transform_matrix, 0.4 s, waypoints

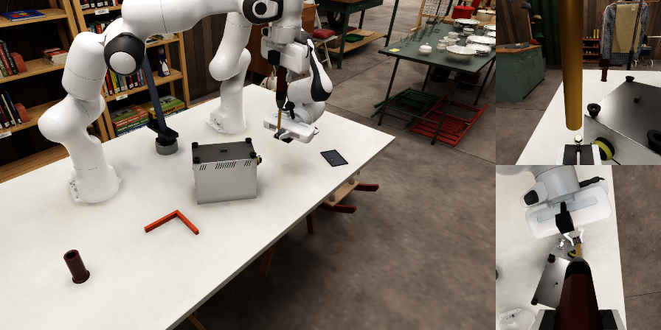R 534 147 460, 0 0 -100, 98 -21 0, 34. L 529 150 230, 8 -99 -6, -100 -8 0, 2. Camera 1175 -676 847, -57 58 -58, 72 70 0
right matrix: 0.211 0.977 -0.004 0.534 0.977 -0.211 -0.002 0.147 -0.002 -0.004 -1.000 0.460; gripper: 0.034
left matrix: 0.003 -0.996 0.084 0.529 -0.058 -0.084 -0.995 0.150 0.998 -0.002 -0.058 0.230; gripper: 0.002

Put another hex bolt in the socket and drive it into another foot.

right matrix: 0.214 0.977 -0.002 0.532 0.977 -0.214 0.006 0.144 0.005 -0.003 -1.000 0.452; gripper: 0.024
left matrix: 0.003 -0.996 0.084 0.529 -0.058 -0.084 -0.995 0.151 0.998 -0.002 -0.058 0.230; gripper: 0.005
